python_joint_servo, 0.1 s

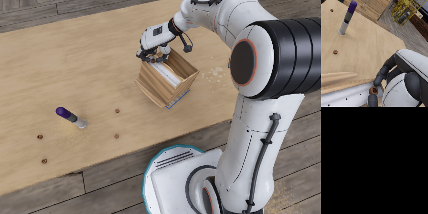R joints 12 31 94 -114 -69 89, 651 25 193, 1 4 -100, 33 94 4, 11, tips 25 43 154, 25 88 156, 9 64 89, -14 61 79, -31 60 72. Torso joints 547. Base. Camera 195 157 838, 32 -13 -94, -31 -95 3
arm.servo_j([0.205, 0.549, 1.649, -1.985, -1.199, 1.555])
arm.gripper.move(0.011)
arm.move_thumb(0.025, 0.043, 0.154)
arm.move_index(0.025, 0.088, 0.156)
arm.move_middle(0.009, 0.064, 0.089)
arm.move_ring(-0.014, 0.061, 0.079)
arm.move_little(-0.031, 0.060, 0.072)
torso.move(0.547)
base.move(0.000, 0.000, 0.000)

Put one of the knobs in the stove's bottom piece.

arm.servo_j([0.203, 0.512, 1.634, -1.996, -1.240, 1.613])
arm.gripper.move(0.012)
arm.move_index(0.025, 0.089, 0.157)
arm.move_ring(-0.015, 0.062, 0.079)
arm.move_little(-0.030, 0.059, 0.072)
